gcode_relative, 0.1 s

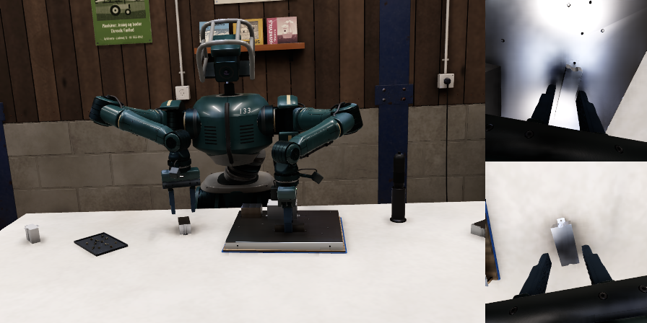R 444 -114 827, 0 0 -100, 26 -97 0, 48. L 538 201 801, -1 1 -100, 100 -6 -1, 33. Base. Camera 1863 202 1279, -97 -9 -21, -8 100 -5

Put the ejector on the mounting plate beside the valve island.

T2 G91 G1 X0.3 Y-0.3 Z8.8
